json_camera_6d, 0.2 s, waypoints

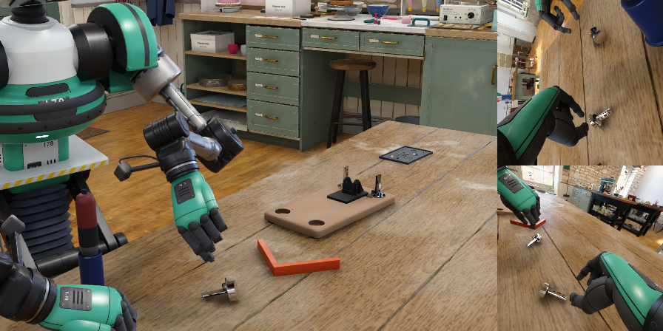R -191 240 940, 13 71 69, 98 -20 2, 15, tips 15 26 124, 15 68 126, 6 44 74, -10 40 66, -22 39 59. L -67 149 1167, 44 79 43, -4 -46 88, 3, tips 16 -34 123, 16 -61 124, 7 -43 72, -10 -40 64, -21 -39 58. Base. Camera 594, -1 -95 -31
{"right": {"position": [-0.191, 0.240, 0.940], "rotation": [-0.151, -0.678, 0.719, 0.980, -0.197, 0.020], "gripper": 0.015, "thumb": [0.015, 0.026, 0.124], "index": [0.015, 0.068, 0.126], "middle": [0.006, 0.044, 0.074], "ring": [-0.010, 0.040, 0.066], "little": [-0.022, 0.039, 0.059]}, "left": {"position": [-0.067, 0.149, 1.167], "rotation": [-0.898, 0.406, 0.170, -0.042, -0.464, 0.885], "gripper": 0.003, "thumb": [0.016, -0.034, 0.123], "index": [0.016, -0.061, 0.124], "middle": [0.007, -0.043, 0.072], "ring": [-0.010, -0.040, 0.064], "little": [-0.021, -0.039, 0.058]}, "base": [0.000, 0.000, 0.000]}

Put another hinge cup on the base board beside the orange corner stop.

{"right": {"position": [-0.191, 0.240, 0.940], "rotation": [-0.147, -0.675, 0.723, 0.981, -0.195, 0.017], "gripper": 0.015, "thumb": [0.015, 0.026, 0.125], "index": [0.015, 0.068, 0.126], "middle": [0.006, 0.044, 0.074], "ring": [-0.010, 0.040, 0.065], "little": [-0.021, 0.039, 0.059]}, "left": {"position": [-0.068, 0.162, 1.171], "rotation": [-0.899, 0.403, 0.172, -0.038, -0.462, 0.886], "gripper": 0.016, "thumb": [0.015, -0.025, 0.124], "index": [0.015, -0.068, 0.125], "middle": [0.007, -0.043, 0.073], "ring": [-0.010, -0.040, 0.065], "little": [-0.021, -0.039, 0.059]}, "base": [0.000, -0.001, 0.000]}
